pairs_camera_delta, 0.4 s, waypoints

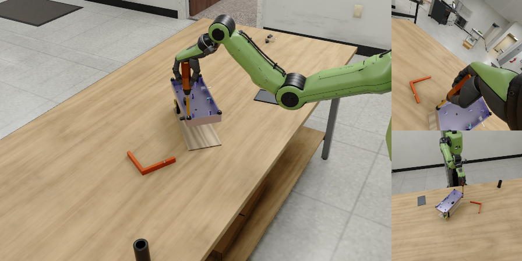R -30 -162 1331, -3 81 59, -90 -29 34, 20, tips 15 30 124, 24 63 125, 7 67 125, -10 43 56. Base. Camera 937, -4 -81 -58

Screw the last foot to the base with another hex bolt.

position x=+0 y=-4 z=+1 rotation rx=+0.2 ry=+0.1 rz=+0.1 grip=-15 thumb thumb_x=+2 thumb_y=+27 thumb_z=-11 index index_x=-2 index_y=-10 index_z=-4 middle middle_x=-1 middle_y=-18 middle_z=-8 ring ring_x=+0 ring_y=+0 ring_z=+1 | base forward=+0 left=+0 turn_left=+0.0
